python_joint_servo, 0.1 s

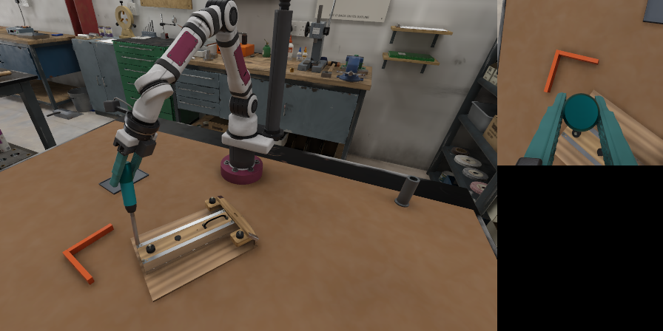R joints 4 21 100 -45 56 -86, 444 -120 225, 22 -39 -89, -97 3 -24, 34. Camera 785 336 599, -78 -30 -55, -39 92 4
arm.servo_j([0.065, 0.364, 1.743, -0.790, 0.978, -1.502])
arm.gripper.move(0.034)

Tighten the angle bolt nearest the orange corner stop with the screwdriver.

arm.servo_j([-0.014, 0.488, 1.538, -0.907, 1.236, -1.586])
arm.gripper.move(0.025)
